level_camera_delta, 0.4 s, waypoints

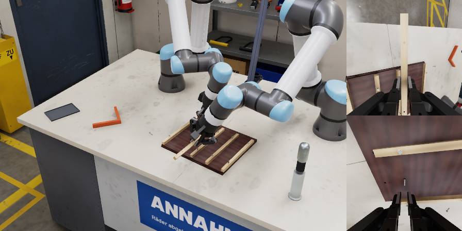R 116 960 1486, -24 94 23, -69 0 -72, 13. L 72 898 1241, -39 87 31, -68 -50 53, 12. Camera 1026, -1 54 84, 100 2 0

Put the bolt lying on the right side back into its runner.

R512529488518498518500 L500500500500500500488
